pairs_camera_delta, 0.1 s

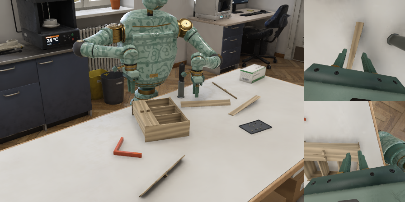R -113 -59 1759, 1 91 41, -50 -35 80, 22. L 263 -44 1925, 0 91 41, -9 -41 91, 46. Base. Camera 834, 0 -91 -41

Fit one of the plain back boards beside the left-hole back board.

R: position x=+0 y=+0 z=+0 | L: position x=+1 y=+35 z=+16 rotation rx=-0.3 ry=+0.0 rz=-0.1
